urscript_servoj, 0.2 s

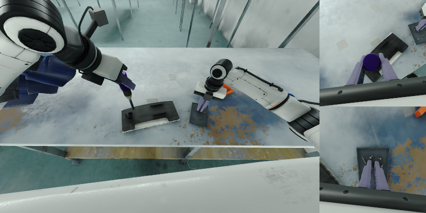R joints 50 47 -54 97 64 -97 72, 467 -276 25, 0 0 -100, -52 -85 0, 9. L joints 77 37 -58 124 70 -96 48, 459 84 250, 43 -25 -86, -50 -86 0, 37. Torso joints 328. Base. Head -6 54. Camera 143 -8 527, 58 -6 -81, -10 -99 0
servoj([0.8682, 0.8158, -0.9458, 1.6966, 1.1231, -1.6939, 1.2504]) # right
rq_move(237) # right
servoj([1.3357, 0.6526, -1.0073, 2.1662, 1.2241, -1.6838, 0.8296]) # left
rq_move(181) # left
set_torso([0.328])
set_base([0.000, 0.000, 0.0000])
set_head([-0.1049, 0.9417])

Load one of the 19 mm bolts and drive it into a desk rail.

servoj([0.8604, 0.8140, -0.9493, 1.6917, 1.1156, -1.6831, 1.2482]) # right
rq_move(236) # right
servoj([1.3372, 0.6525, -1.0059, 2.1669, 1.2259, -1.6853, 0.8304]) # left
rq_move(253) # left
set_base([0.000, 0.000, 0.0001])
